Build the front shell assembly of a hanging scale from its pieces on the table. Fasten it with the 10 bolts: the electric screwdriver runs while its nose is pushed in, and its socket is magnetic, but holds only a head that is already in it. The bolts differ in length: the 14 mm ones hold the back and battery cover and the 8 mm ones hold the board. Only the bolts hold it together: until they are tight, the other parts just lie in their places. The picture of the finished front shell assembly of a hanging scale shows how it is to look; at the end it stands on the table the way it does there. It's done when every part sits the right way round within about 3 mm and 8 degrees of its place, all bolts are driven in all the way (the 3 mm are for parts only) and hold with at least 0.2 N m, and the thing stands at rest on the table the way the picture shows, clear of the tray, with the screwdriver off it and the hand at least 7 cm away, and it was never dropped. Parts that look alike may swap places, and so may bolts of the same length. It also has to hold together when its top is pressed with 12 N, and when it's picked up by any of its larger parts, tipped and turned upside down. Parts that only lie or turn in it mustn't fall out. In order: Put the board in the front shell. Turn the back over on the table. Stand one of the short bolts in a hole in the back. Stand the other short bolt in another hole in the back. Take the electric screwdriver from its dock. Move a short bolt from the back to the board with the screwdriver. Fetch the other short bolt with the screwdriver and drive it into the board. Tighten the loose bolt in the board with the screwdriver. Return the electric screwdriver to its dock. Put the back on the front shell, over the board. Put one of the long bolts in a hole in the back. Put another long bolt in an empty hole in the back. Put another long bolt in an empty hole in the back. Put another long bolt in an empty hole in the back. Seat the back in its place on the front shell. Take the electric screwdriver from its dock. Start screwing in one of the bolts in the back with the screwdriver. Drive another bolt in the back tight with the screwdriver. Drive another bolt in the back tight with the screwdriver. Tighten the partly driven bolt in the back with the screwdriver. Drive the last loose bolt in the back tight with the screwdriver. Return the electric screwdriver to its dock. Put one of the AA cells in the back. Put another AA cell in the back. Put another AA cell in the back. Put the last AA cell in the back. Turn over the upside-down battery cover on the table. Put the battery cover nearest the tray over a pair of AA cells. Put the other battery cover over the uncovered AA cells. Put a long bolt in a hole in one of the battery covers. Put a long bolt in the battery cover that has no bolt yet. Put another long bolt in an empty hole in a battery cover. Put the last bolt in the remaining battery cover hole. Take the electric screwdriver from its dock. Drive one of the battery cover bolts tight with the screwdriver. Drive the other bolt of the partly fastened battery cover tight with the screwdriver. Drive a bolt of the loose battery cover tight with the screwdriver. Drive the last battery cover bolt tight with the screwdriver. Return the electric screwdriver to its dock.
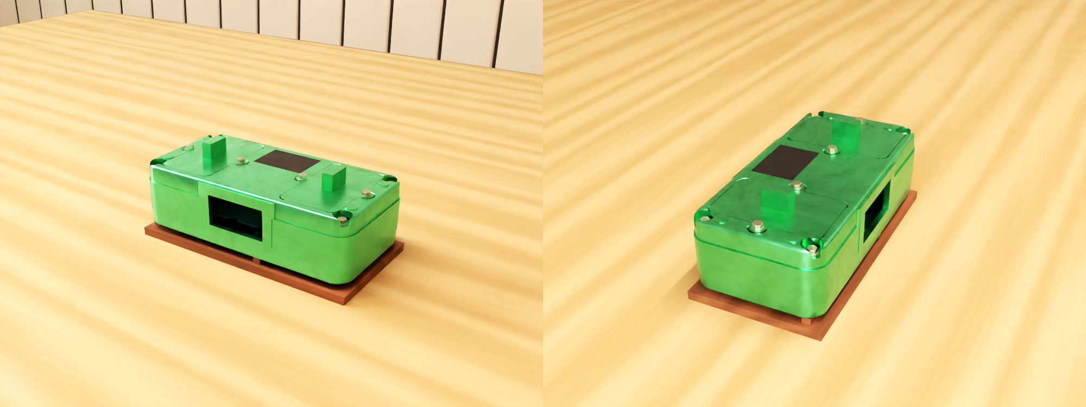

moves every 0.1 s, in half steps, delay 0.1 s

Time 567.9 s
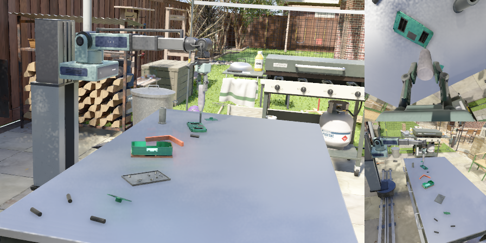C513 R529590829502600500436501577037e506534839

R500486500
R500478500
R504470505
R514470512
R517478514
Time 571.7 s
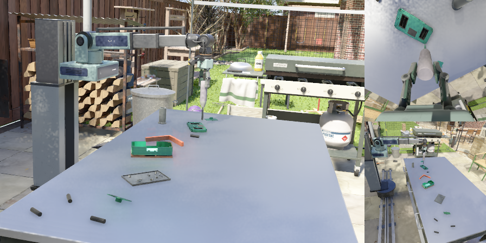C513 R531585831502600500436501577037e509529841

hold
hold
hold
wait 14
R498496499
R494496494
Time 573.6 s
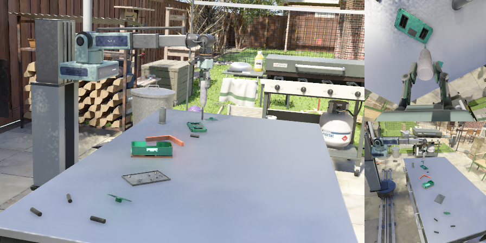C513 R531585831502600500436501577037e509529841

R491496484500498500500
R482494469
R473492450
R460488427500498500500
R449486408500496500500
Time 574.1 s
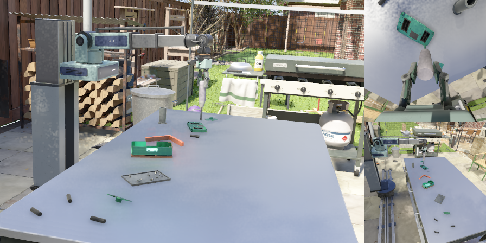C513 R529584827502600500436501577037e506529837

R440484392
R437484383499496502500
R435484379499496502500
R433484378499496502500
R433482378500496500500
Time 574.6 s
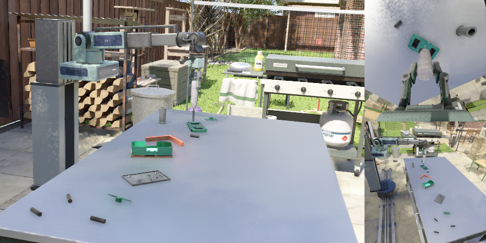C513 R517582804501600500434501575037e497527818

R431482376500496500500
R433482378500494500500
R431482376
R431482376498496499500
R431482376497496501500
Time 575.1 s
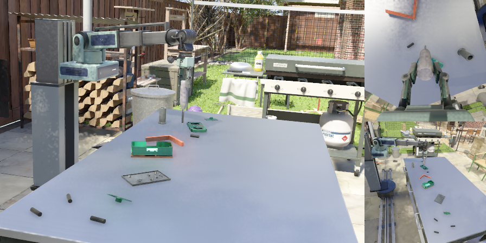C513 R504579778501600500431501572037e485524794

R433482375499496502500
R434482376499496502500
R434482376500496500500
R434482376500494500500
R433482375
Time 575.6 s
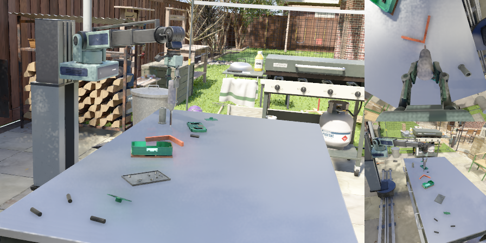C513 R490576752501600500429501570037e474521771

R433484375500496500500
R433486375500496500500
R431486376498496499500
R433488378497496501500
R431490376499496502500
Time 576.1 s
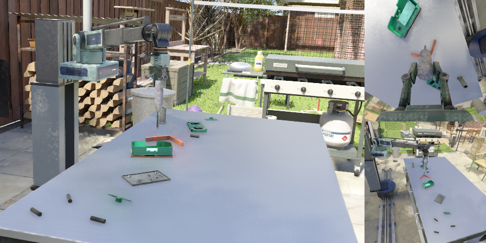C513 R476573725501600500427501568037e463519746

R434492380499496502500
R436496384500496500500
R444500397500496500500
R451504412500496500500
R464514435
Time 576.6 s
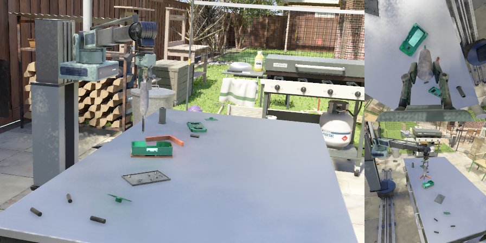C513 R463572700501600499425501566037e452518723

R476522457
R487524477
R492522490
R498516496
R500510500
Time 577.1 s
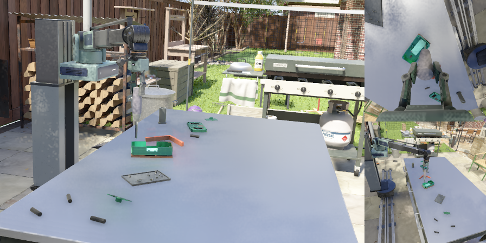C513 R457576691500600499424501565037e448522713

R502504501
hold
hold
hold
hold
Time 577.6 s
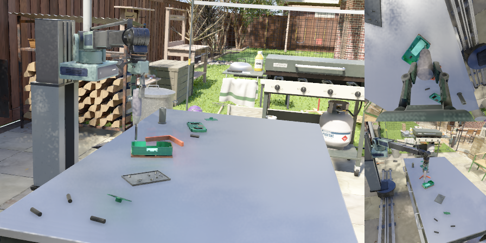C513 R458578691500600499424501565037e448523713

hold
hold
hold
hold
hold
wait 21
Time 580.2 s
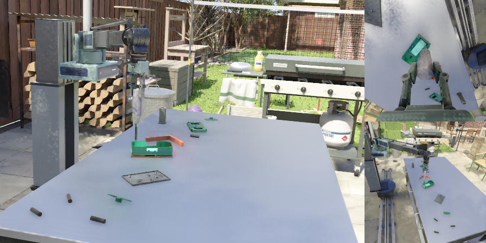C513 R458578691500600499424501565037e448523713

hold
hold
hold
hold
hold
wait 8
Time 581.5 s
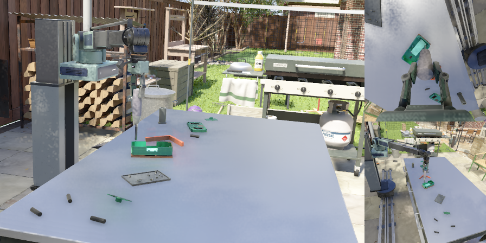C513 R458578691500600499424501565037e448523713

hold
hold
hold
hold
hold
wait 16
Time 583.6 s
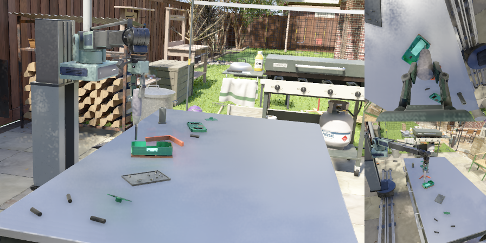C513 R458578691500600499424501565037e448523713

hold
hold
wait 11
R497500501
R497506501
R494512501
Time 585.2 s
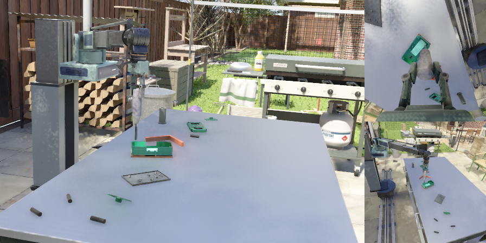C513 R457578691500600499424501565037e448523713

R494520501
R494522501
R497522501
R499518502
R500514500
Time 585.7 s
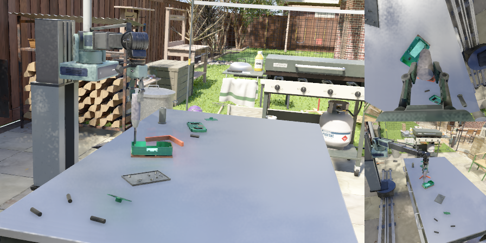C513 R457583691500600499424501565037e447527714

R500512500
R500508500
hold
hold
hold
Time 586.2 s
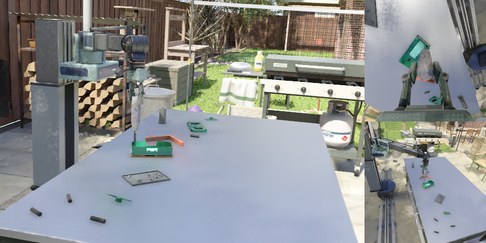C513 R457586691500600499424501565037e447530714

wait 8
R498498499
hold
R499500497
R500502500
R500502500
hold
hold
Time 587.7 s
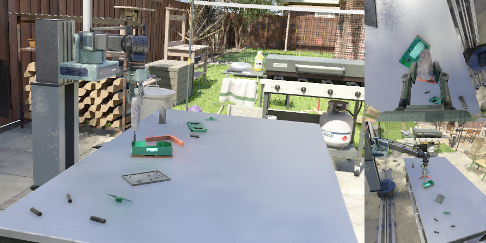C513 R456586690500600499424501565037e447530713

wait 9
R498500496
R498500492
R500500493
R505500496
R505500503
R504500508
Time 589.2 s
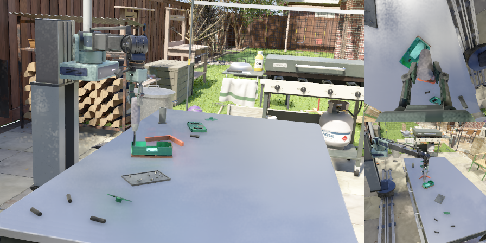C513 R456586690500600500424500565037e447530712

R499500509
R494500506
R492500502
R493498496
R497498493
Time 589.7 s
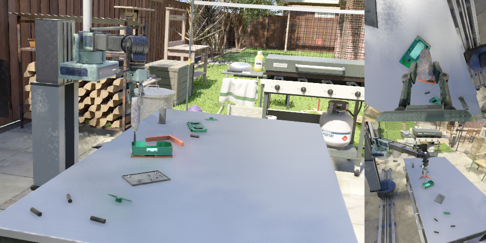C513 R456586691501600499424501565037e447531714

R503498492
R505498496
R506498502
R504498505
R500498507
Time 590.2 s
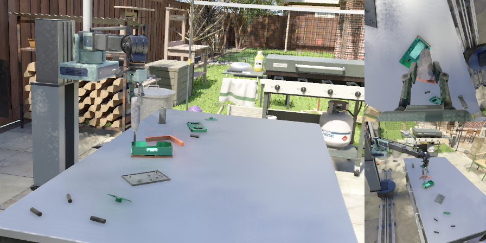C513 R457586690500600500424500565037e447531712

R497498505
R493498503
R494498498
R496498495
R501498496
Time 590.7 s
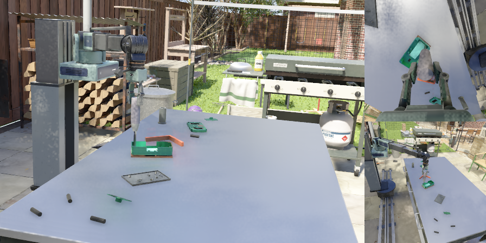C513 R456586690501600499424502565037e446531713

R505498496
R504498501
R503498502
R501498503
R499498502
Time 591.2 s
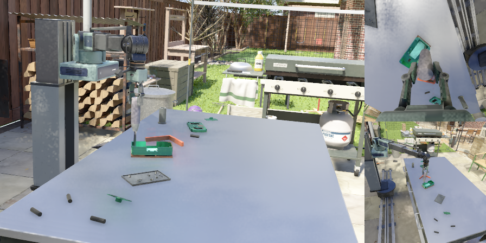C513 R457586690500600500424500565037e447531713

R497498501
hold
hold
hold
hold
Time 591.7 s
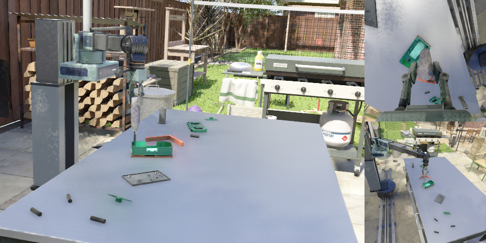C513 R456586690501600499424501565037e447531713

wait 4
R500500500
R500504500
R500506500
R500508500
R500510500
hold
hold
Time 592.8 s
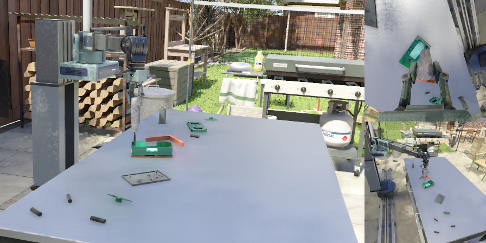C513 R456587690501600499424501565037e447531713

R500506500
hold
hold
hold
hold
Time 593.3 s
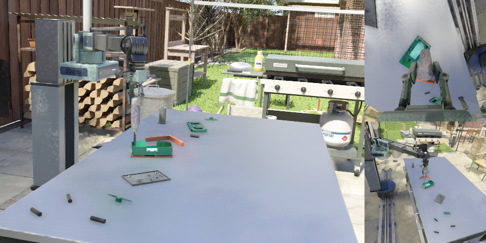C513 R456587690501600499424501565037e447531713

hold
hold
R500504500
R500500500
R500496500
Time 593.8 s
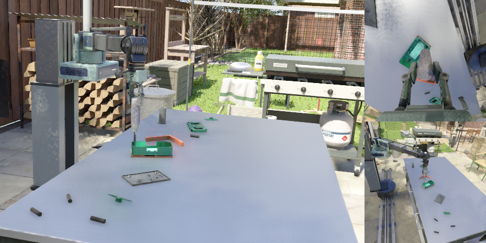C513 R456587690501600499424501565037e447531713

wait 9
R500502500
R500504500
R500508500
R500510500
R498510499
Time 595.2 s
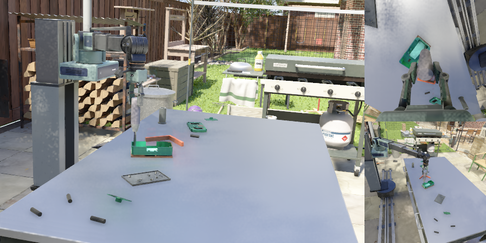C513 R456587690501600499424501565037e447531713

hold
R498508499
R500510500
hold
R500510500
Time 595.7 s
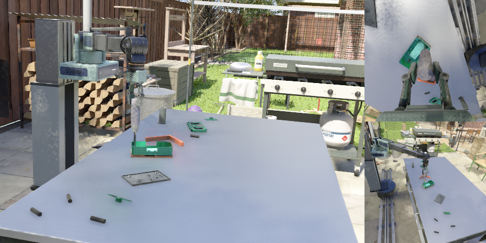C513 R456588690501600499424501565037e447532713

hold
R498510499
hold
R500510500
R500510500
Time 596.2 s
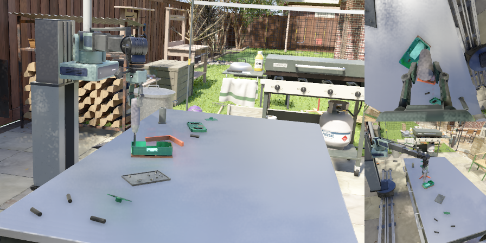C513 R456588690501600499424501565037e447532713

R500512500
hold
hold
hold
hold
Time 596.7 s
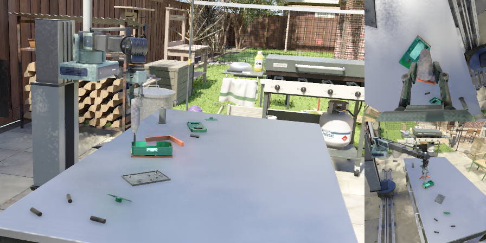C513 R456588690501600499424501565037e447532713

hold
hold
R500512500
hold
hold
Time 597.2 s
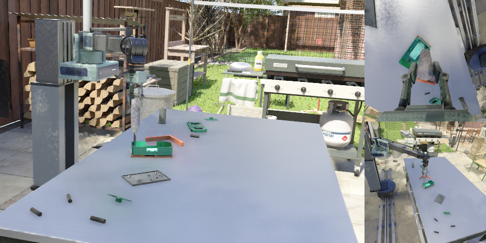C513 R456588690501600499424501565037e447532713

hold
hold
hold
hold
hold
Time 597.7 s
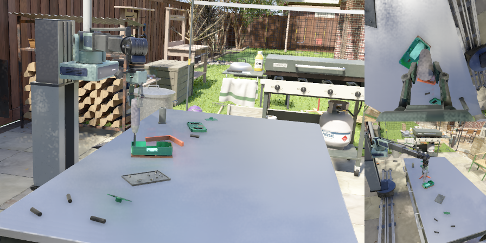C513 R456588690501600499424501565037e447532713

hold
hold
hold
hold
R498508499
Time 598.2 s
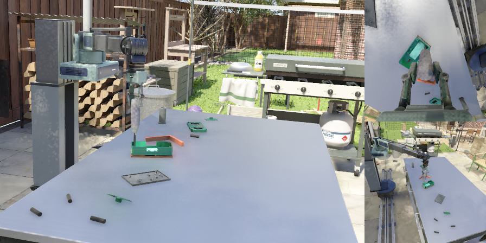C513 R456588690501600499424501565037e447532713

R500504500
R504502501499500504500
R514500500500500510500
R529502500499500519500
R543504500501500527500
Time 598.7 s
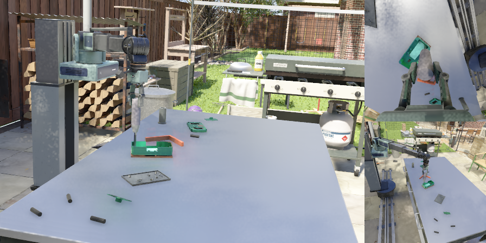C513 R458588690498600499424499565037e448532713

R553508500500500532500
R556512499501500534500
R554516498501500534500
R550518500500500532500
R540516501499500526500
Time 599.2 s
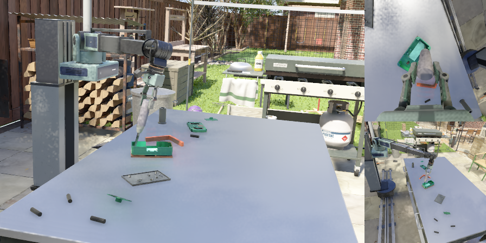C513 R469589690475597499426482565037e469534713

R529512500499500519500
hold
R503502499
R493498500501500496500
R484492499501500491500
